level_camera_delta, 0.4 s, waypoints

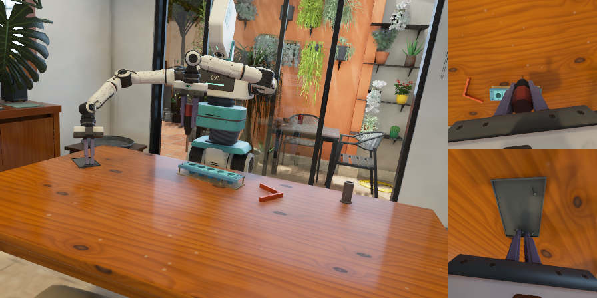R -584 481 1487, 19 91 -38, 89 1 46, 10. L -123 230 1336, 1 100 1, -94 0 33, 34. Base. Camera 500, 2 23 97, 100 -10 0

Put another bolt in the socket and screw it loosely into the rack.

R500502500500500500496 L499499500500500500466 B500500500
